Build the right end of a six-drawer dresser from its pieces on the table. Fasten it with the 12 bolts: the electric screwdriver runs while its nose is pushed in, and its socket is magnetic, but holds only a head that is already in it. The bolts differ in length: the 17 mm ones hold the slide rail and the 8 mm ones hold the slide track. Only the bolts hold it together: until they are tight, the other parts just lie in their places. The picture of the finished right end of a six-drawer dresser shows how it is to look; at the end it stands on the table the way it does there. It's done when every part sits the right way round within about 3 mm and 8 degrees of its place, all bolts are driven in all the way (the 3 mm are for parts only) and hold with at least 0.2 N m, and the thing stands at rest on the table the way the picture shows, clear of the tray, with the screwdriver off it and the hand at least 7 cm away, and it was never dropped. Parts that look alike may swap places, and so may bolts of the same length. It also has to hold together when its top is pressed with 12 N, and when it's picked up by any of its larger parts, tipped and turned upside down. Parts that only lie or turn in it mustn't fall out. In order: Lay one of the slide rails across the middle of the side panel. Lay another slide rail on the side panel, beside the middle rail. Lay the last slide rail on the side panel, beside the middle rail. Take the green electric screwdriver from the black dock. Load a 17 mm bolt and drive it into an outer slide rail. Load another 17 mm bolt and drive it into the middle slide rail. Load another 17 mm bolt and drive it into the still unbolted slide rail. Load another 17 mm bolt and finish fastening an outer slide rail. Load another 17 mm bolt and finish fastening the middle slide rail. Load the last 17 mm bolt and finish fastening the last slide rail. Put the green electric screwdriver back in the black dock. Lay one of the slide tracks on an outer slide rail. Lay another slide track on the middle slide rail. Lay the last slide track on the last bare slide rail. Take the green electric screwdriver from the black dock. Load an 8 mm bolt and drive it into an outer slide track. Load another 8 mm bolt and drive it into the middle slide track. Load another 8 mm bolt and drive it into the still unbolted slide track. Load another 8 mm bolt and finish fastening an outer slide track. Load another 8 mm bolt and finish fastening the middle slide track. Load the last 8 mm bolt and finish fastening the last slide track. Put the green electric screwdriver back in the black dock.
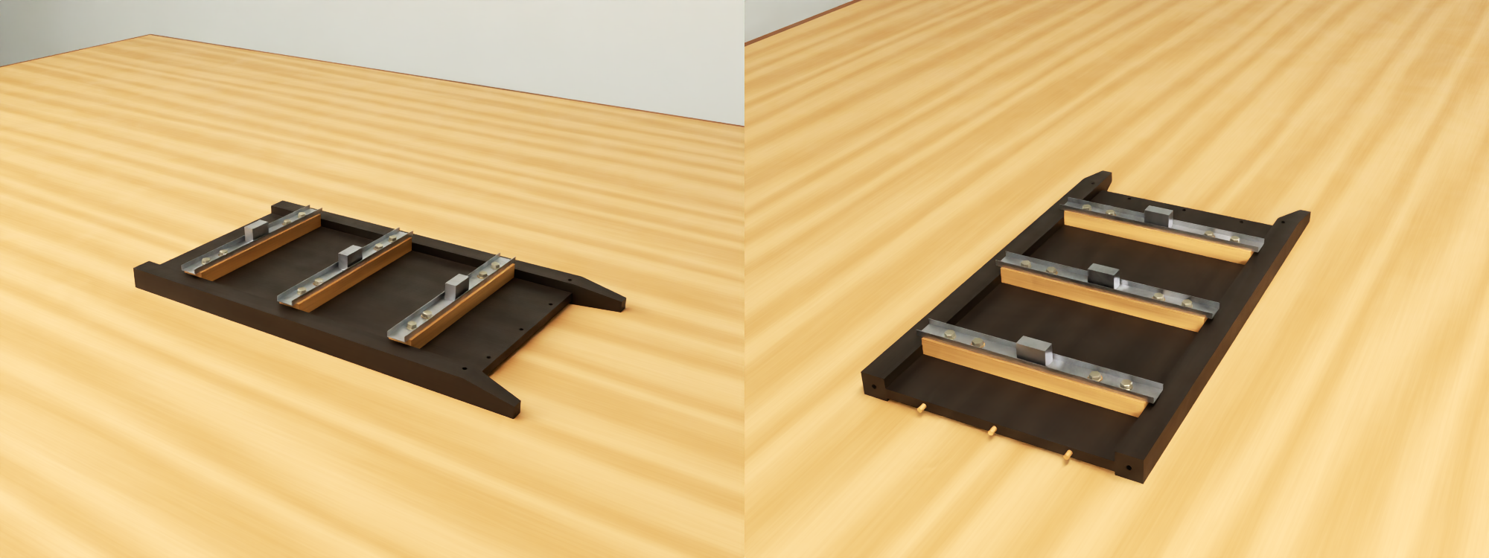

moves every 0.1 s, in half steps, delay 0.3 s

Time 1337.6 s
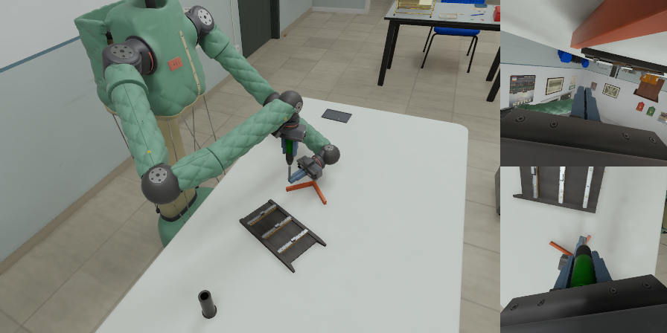C541 R523696491500600500412500547031e421655418 L522731490416515447553500415002e512718633

hold
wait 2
Re503548520
hold
hold
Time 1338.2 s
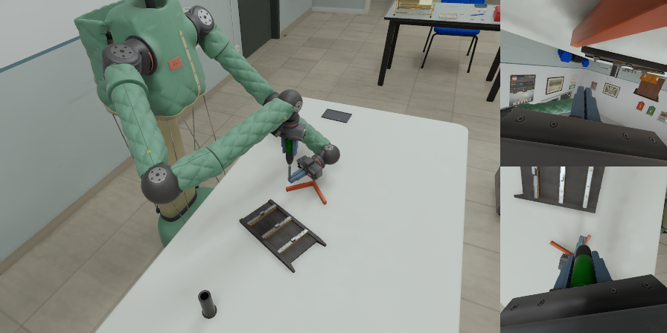C541 R523695491501600500412500547031e421655418 L522730490416515447553500415002e512718633

hold
hold
hold
hold
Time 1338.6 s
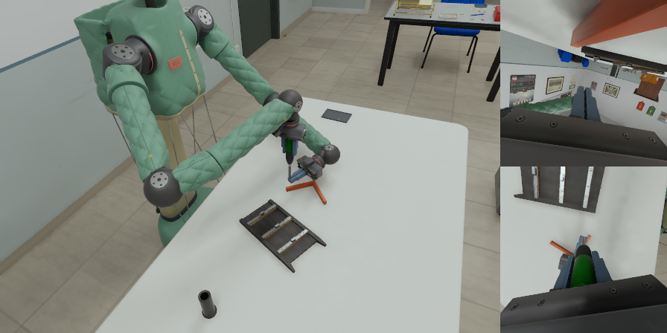C541 R523695491501600500412500547031e420660420 L522730490416515447553500415002e512717633

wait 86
L500496503500500500514
L500496503500500500512
hold
hold
hold
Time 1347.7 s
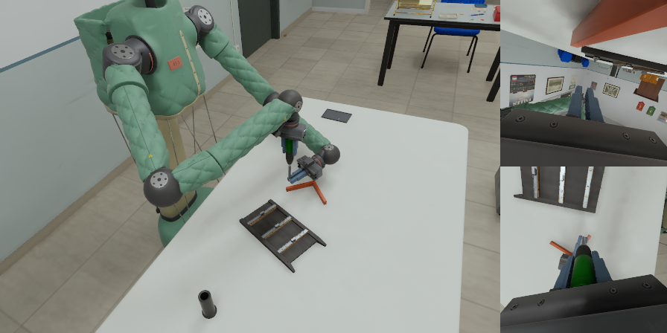C541 R523695491501600500412500547031e420660420 L522730490416515447553500415015e512717633

L506496508
R498494501 L518494514
R486498491 L532492526498500497500
R469500475 L541492539493502490500e524482512
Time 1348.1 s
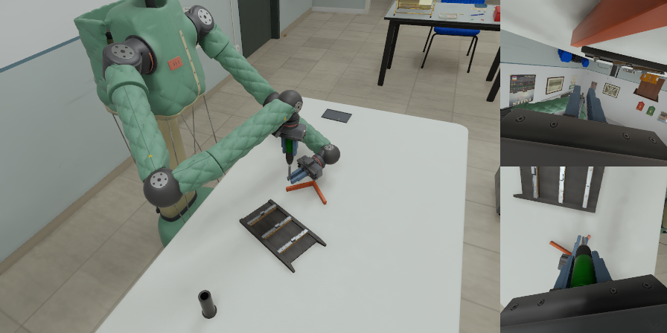C541 R523695491501600501412500547031e420661420 L522730491416515447553500415014e512717633

R450508455 L546496558484506475500
R435512439 L547500574473510457500
R423514433 L549506590468514447500
R420510432 L552508601466518443500
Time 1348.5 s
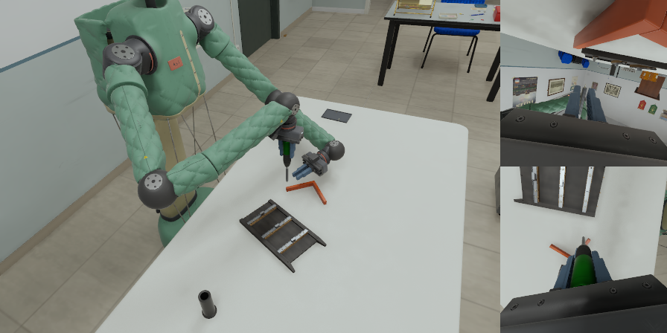C541 R519696487501600501412500547031e416660418 L529729496417517448552495415014e515716636

R422508435 L552508601468522447500
R421512434 L554506600468526447500
R421514434 L553506595470528445500
R425514439 L552504594471530447500e524466557
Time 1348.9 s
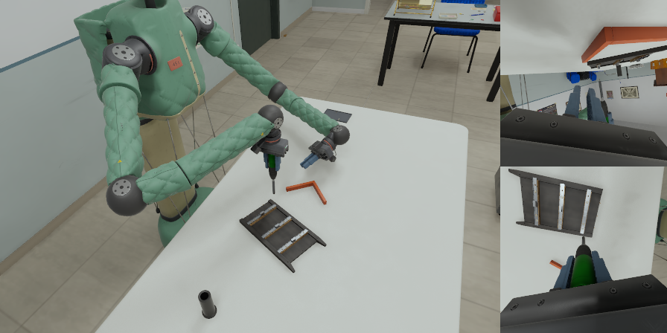C541 R504699473501600501412501547031e397658411 L540731515421536450534458416014e519712651

R435518446e422474488 L551504596472534449500
R448524456 L550506598474536452500
R468528474 L552508601476540451500
R487530490 L555510601477542452500
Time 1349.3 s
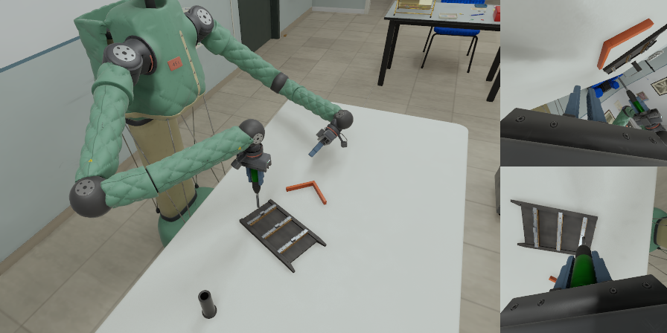C541 R488703459501600501412500547031e375653407 L551732535429555455497434425014e523706666

R499524498 L552506598480542453500
R499512498 L551504599481544454500
R497502500 L548500599484546455500
L551500602485550456500
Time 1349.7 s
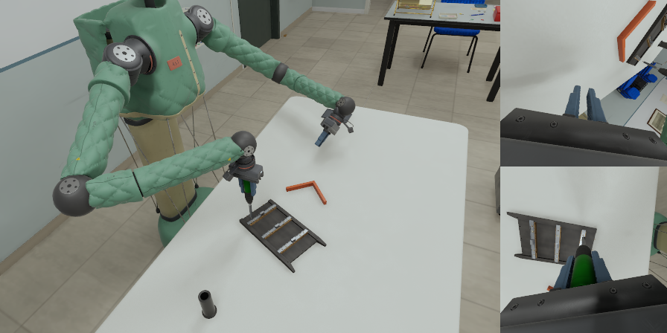C541 R482710454501600501412500547031e365651406 L562735555440571463453431444014e525698680

L553500602488552457500
L558502599490552460500
L558504599493554460500
L553504595495556464500
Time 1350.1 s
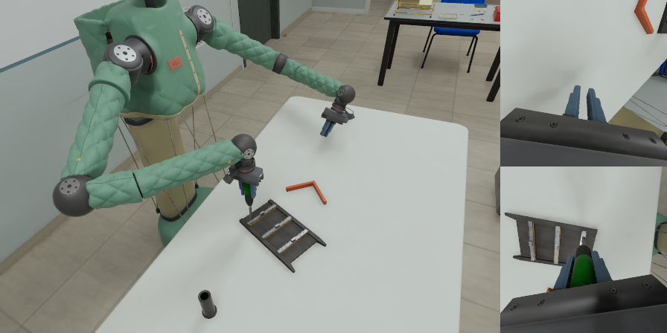C541 R482711454501600501412500547031e364651406 L573735576454584472419447474014e526690694

L553502598498558464500e503454545
L556500603498558464500
L556502603501558467500
L555506601505560469500
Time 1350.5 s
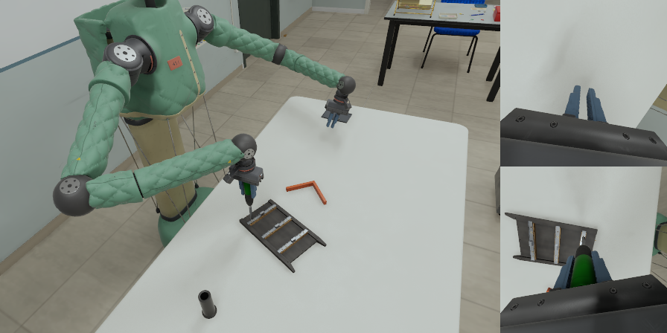C541 R482711454501600501412500547031e364651406 L584737596470594482405472512014e525681706

R498496501 L551506596509558471500
L545506591510554473497
L535516574509544478500
L521526549505530486500
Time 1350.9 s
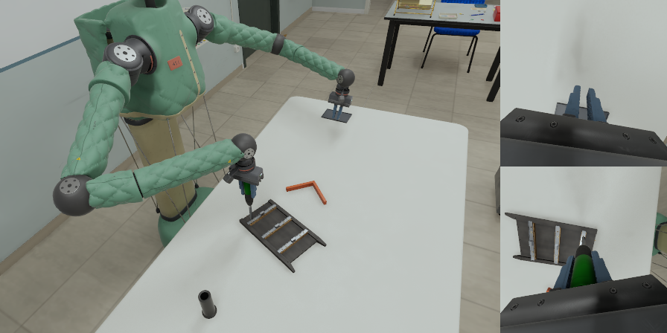C541 R482711454501600501412500547031e364651406 L597738617487599492414493551014e524671718

L509530523502516493500
L502524509
L497514500502500499500
hold
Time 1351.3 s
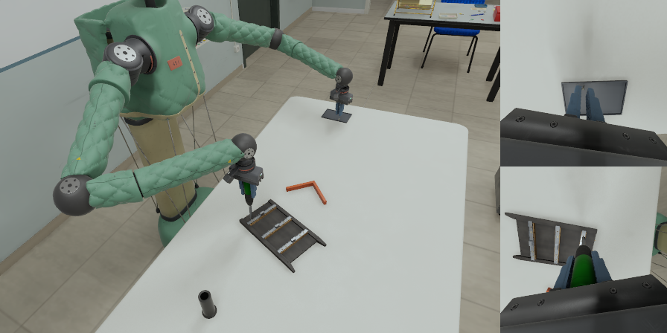C541 R482711454501600501412500547031e364652406 L603743630499600499432500573011e521665725

hold
hold
hold
hold
